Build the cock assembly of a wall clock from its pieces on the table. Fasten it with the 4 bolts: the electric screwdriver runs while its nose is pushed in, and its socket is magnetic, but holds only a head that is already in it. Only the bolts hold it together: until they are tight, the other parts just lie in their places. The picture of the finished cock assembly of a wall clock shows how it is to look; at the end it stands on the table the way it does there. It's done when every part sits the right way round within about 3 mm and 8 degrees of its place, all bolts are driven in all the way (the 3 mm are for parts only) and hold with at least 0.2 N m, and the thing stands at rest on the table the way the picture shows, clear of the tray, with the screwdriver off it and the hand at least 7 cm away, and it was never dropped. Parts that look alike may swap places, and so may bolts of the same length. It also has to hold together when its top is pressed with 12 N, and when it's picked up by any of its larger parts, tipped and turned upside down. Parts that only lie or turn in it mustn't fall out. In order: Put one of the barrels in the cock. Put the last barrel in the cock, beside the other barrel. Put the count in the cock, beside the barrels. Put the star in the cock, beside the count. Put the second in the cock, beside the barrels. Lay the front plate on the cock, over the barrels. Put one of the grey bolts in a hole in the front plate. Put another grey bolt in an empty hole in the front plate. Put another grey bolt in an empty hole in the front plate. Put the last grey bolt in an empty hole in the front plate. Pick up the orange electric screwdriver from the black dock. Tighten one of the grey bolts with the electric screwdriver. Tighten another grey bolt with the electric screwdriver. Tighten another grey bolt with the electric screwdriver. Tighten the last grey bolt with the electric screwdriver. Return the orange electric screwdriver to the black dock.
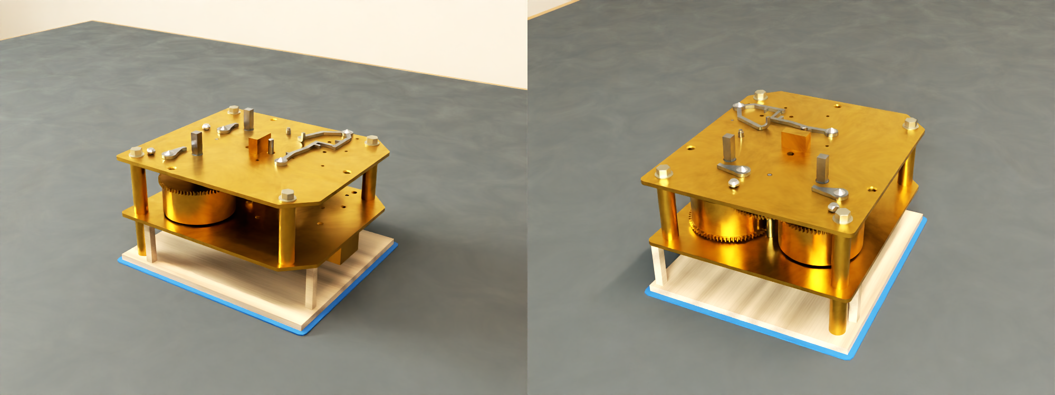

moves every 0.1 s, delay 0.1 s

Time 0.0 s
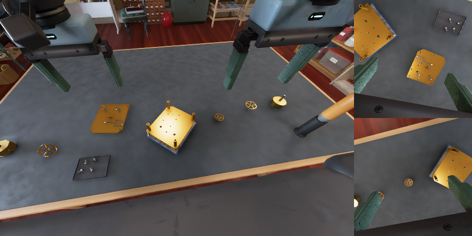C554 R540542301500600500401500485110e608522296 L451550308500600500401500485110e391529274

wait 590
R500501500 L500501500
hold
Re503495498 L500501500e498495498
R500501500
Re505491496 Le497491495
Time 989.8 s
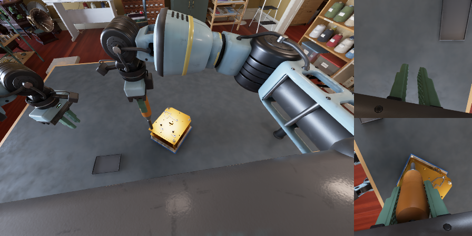C555 R473583323500600500487500599036e549536314 L401604316500600500489500401017e367542248

hold
hold
hold
hold
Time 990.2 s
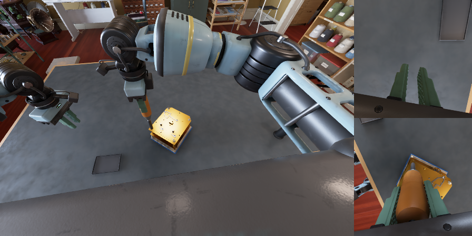C555 R473583323500600500487500599036e549536314 L401604316500600500489500401017e367542248

hold
hold
hold
hold
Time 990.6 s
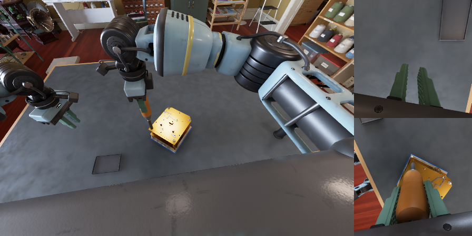C555 R473583323500600500487500599036e549536314 L401604316500600500489500401017e367542248

hold
hold
hold
hold
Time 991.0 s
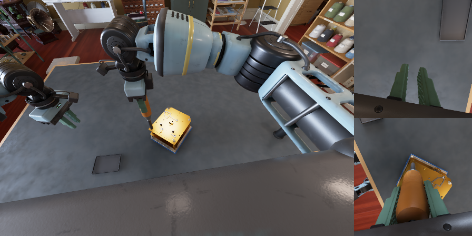C555 R473583323500600500487500599036e549536314 L401604316500600500489500401017e367542248

hold
hold
hold
hold
hold
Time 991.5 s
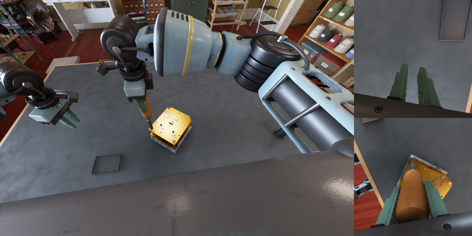C555 R473583323500600500487500599036e549536314 L401604316500600500489500401017e367542248

hold
hold
hold
hold
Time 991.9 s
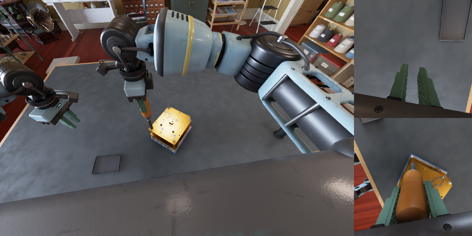C555 R473583323500600500487500599036e549536314 L401604316500600500489500401017e367542248

hold
hold
hold
hold
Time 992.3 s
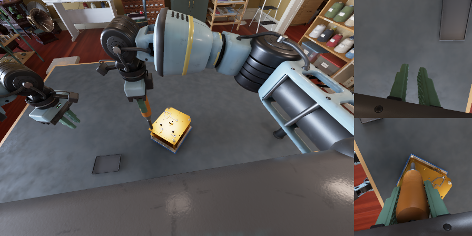C555 R473583323500600500487500599036e549536314 L401604316500600500489500401017e367542248

hold
hold
hold
hold
